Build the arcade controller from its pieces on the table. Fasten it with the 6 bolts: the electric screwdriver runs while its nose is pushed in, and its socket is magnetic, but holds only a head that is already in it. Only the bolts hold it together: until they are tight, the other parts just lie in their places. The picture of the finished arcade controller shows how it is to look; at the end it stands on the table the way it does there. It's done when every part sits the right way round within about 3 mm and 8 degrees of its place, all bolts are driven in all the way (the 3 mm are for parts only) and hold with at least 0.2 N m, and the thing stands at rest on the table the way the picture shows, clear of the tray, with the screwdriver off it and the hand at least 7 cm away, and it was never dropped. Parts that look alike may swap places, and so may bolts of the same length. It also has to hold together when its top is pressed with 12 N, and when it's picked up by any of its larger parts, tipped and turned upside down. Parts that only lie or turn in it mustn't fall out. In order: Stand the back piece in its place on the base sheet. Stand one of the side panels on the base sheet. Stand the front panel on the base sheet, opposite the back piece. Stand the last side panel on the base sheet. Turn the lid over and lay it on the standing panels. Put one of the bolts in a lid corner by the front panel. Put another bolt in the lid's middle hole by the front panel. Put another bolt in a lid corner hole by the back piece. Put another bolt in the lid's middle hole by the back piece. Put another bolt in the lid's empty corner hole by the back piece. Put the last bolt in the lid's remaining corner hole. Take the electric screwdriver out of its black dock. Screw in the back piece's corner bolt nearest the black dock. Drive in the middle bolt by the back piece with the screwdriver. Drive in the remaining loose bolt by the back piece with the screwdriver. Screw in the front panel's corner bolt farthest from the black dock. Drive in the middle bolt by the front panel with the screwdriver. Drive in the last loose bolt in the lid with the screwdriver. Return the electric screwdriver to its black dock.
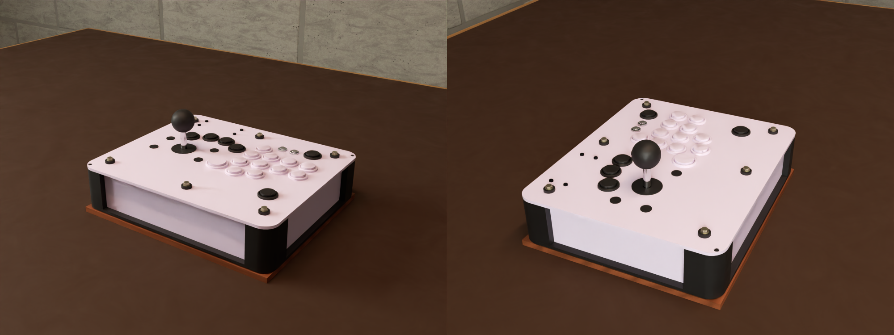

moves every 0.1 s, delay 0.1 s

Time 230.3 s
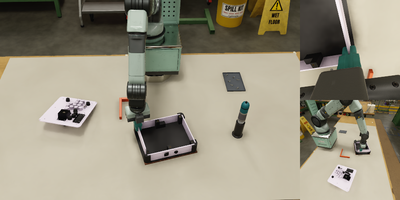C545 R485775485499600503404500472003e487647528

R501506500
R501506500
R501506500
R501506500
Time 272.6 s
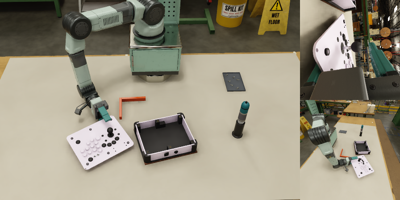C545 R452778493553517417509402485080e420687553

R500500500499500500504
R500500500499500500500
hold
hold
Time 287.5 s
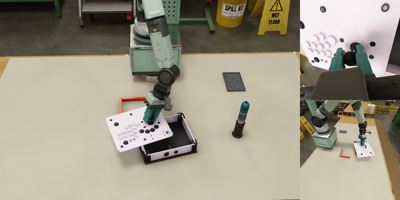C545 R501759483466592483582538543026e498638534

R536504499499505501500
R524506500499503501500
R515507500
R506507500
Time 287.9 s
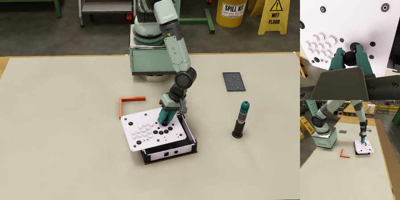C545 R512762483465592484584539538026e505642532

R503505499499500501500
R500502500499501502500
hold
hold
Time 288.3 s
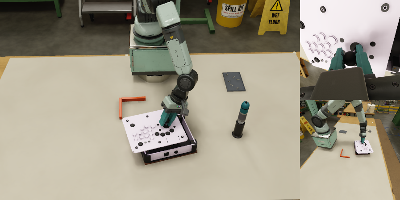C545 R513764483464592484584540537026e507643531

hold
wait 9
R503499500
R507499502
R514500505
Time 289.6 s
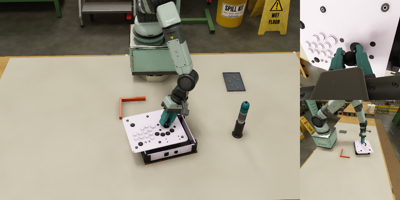C545 R514764483464592484584539537026e507644531

R521501507500500501500
R523504507
R521506505500500501500
R514510504
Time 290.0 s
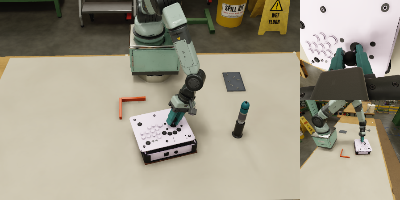C545 R522765485464592485584539538026e511645531

R508513502
R501513501
R500510500
R501507500
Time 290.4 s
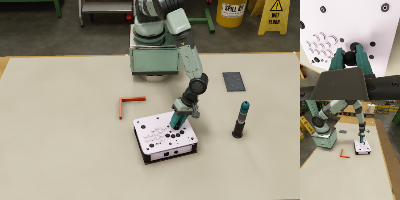C545 R525771486464592485584539538026e515649529

R500504500
R500501501
R500500501
R500500500
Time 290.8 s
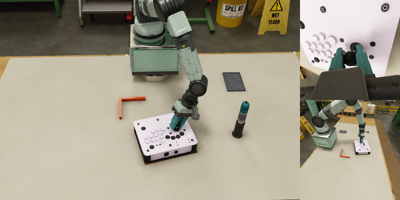C545 R525773486464592485584539538026e515651528

R499501499
hold
R500500499
R501500499
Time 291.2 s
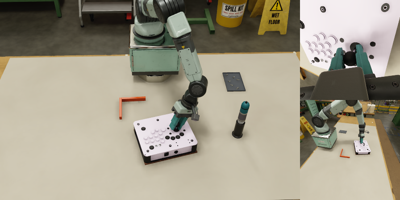C545 R525774486464592486584539538026e515651528

R502500499
R502499500
R502499502
R501499503
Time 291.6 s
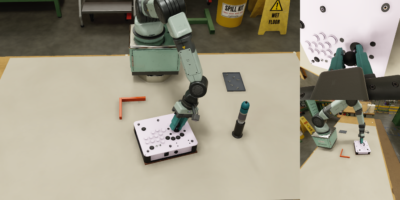C545 R525774486464592485584539537026e516652528

R501499503500500501500
hold
R499499502
R499499501
R499499500
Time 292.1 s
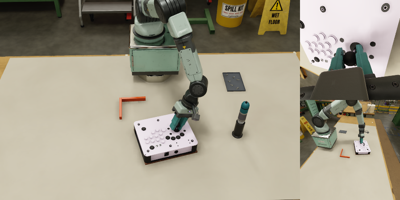C545 R525774486464592485584539537026e516652528

hold
R500500500
hold
R500501500
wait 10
R500503500500500500518
hold
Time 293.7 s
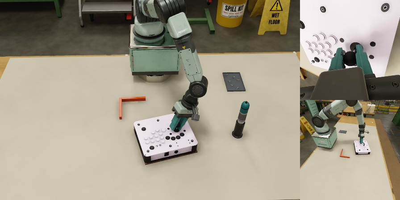C545 R525774486464592485584539537026e516652527

hold
hold
hold
hold
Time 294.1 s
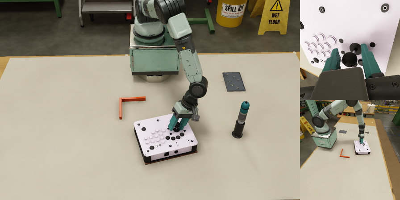C545 R525775486464592485584539537044e516652527

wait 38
R500499500
R502497501
R504491502
R506485503
R509481504500501500506
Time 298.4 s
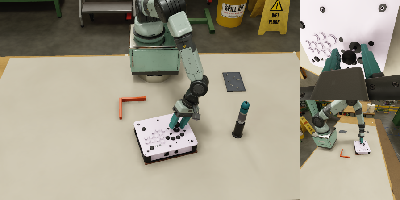C545 R526773487464592485584539537044e516651528

R512480507500504500500
R516482511499510499500
R519486516499517498500
R522492521498523497505
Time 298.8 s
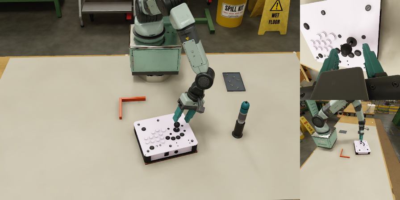C545 R532765491464593489589538525050e518645532

R525496526497529497500
R525500530496532497503
R526500531495534497500
R526500531495535497503
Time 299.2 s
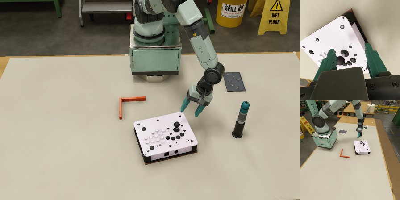C545 R542764501465594498593534488058e522645534

R524500530495534498500
R522500529495534499500
R523500529494535500500
R523500528494534501504
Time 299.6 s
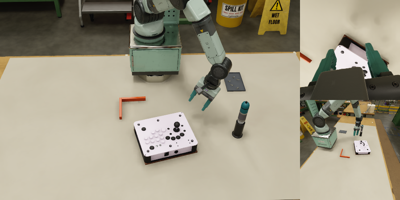C545 R553764515469595508573529438061e531643540

R522500528494534501500
R520500527495534501503
R520500527495535502500
R520501526496534503500
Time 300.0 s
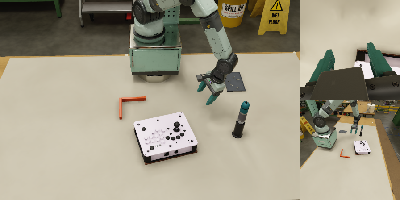C545 R560764525472595513539524411068e536642544

R521501527496535504500
R520501526496535505504
R519501524497534505500
R519501524498534505500
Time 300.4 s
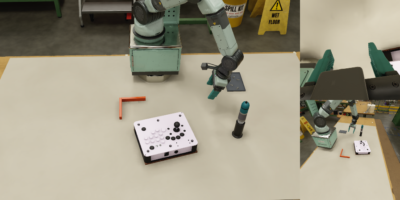C545 R569764536475595521491519402072e543642549

R519501525498534505500
R520501526499534505505
R520501525500534505500
R521501526500535506500
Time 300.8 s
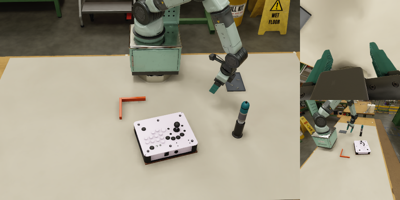C545 R578764547482593531439514422077e549642554

R521500526501535506500
R521499526502534505503
R520499525503534505500
R521499526503534505500
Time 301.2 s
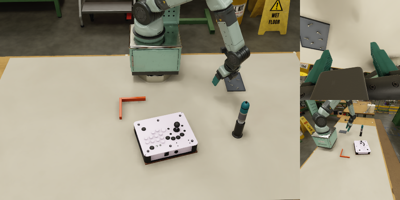C545 R585764557490592538411509455080e551643557

R522500526504535504500
R522500527504534503500
R522501527505534503500
R521500526505532503500
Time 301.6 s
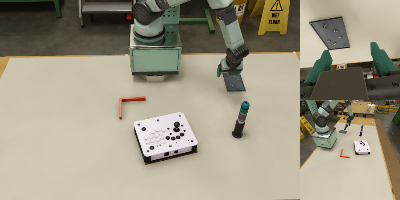C545 R594764568505589545400504503080e553642559

R518500522504528502500
R514499518503521501500
R510500512502515500500
R506500507502509500500
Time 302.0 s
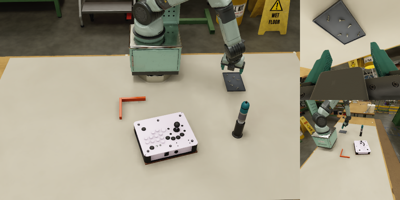C545 R601764576519587545408500538080e553641561

hold
hold
hold
hold
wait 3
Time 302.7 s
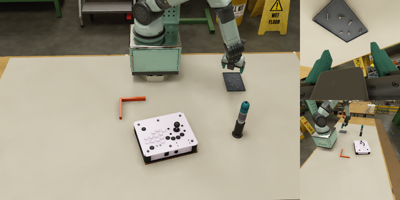C545 R602765578521587545410500543080e553641560

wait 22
R500500500500500500496
R501501502501501499500
R503503504502501498484
R504506507505501498500
R506508510507502497483
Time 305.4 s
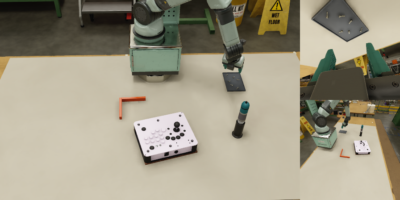C545 R603766579524585548410500544064e553643558

R507510513509503495500
R508511516510503494483e498523476
R509515517511503494500
R509518518511504494493
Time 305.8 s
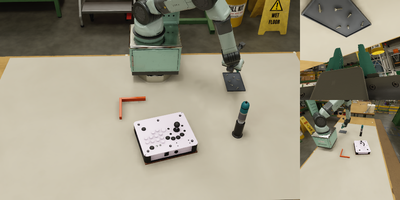C545 R606770585531577556412500547033e552650551

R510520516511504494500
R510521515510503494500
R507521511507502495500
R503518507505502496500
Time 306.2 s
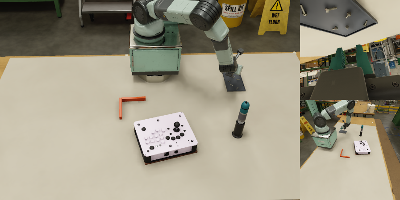C545 R610779592540564566414500552026e551669538

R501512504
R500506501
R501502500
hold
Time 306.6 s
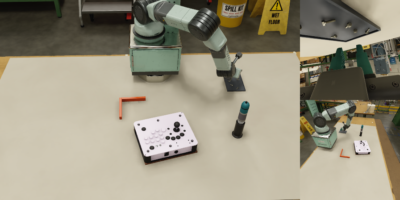C545 R610783593542562567415500552026e551675535

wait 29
R499500501
R496498503502501501500
R493495506503503503500
R489493507505507504500
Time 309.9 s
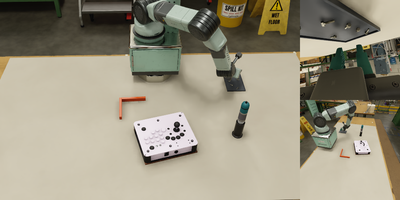C545 R610782593542561567415500553026e550675535

R488492506505511503500
R490494502503511502500
R493497498501511501500
R495498496500510501500
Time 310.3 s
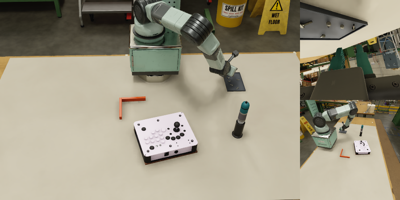C545 R605779595548560564424493564026e538680525

R494496497501508501500e474515485
R495497495501509500500e503486504
R497502487498514499500
R500507478494518498500
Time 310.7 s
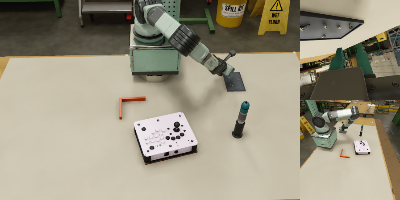C545 R603778594555559559432491573026e532682522

R501508476493515498500
R501508480494510498500
R500507489497505499500
R500505496
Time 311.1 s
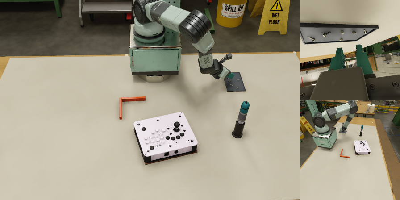C545 R603782585567562541448500586026e542673529

hold
R501501500
hold
R500500500
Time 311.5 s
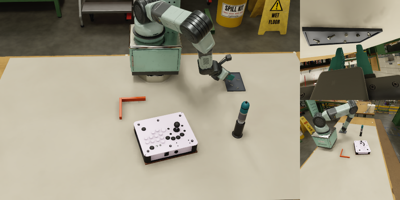C545 R603783584568562540449500586026e542674529

hold
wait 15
R500500500500500500497
R500502500
R500504500500500500497
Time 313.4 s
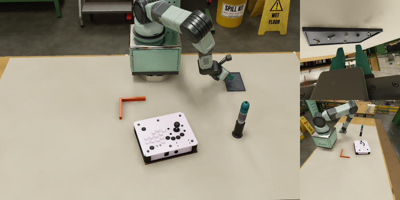C545 R603783584568562540449500586023e542674529

R500505500
R499505499500501500497
R500505499
R500505500
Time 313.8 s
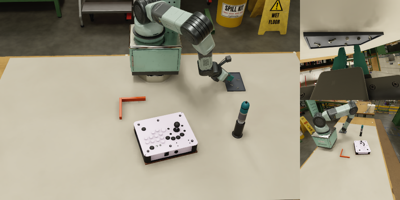C545 R603785584568562540450500586017e543676529

R501505500
R500504500500500499495
R500504499
R500505499500500500500
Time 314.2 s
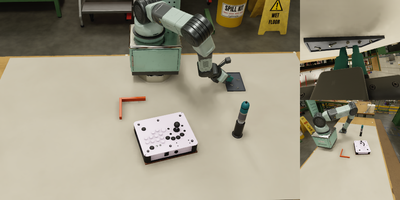C545 R603787584568561540450500586012e543678529

R500505500
R500503500
R500502500
R500502500
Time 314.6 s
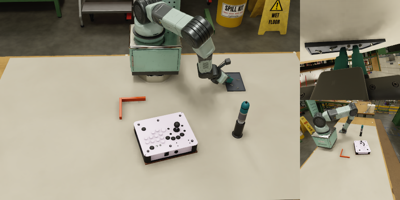C545 R603788584568561540450500586012e544680529

R500502500
R500502499
R500502499
R500500500
